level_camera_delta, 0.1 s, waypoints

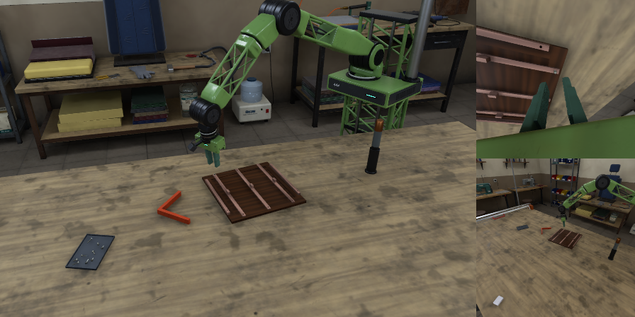R -101 811 1352, 9 99 12, -79 0 62, 26. Base. Camera 874, 0 50 87, 100 1 0

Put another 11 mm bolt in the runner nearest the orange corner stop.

R500500500500499500500 B521491502
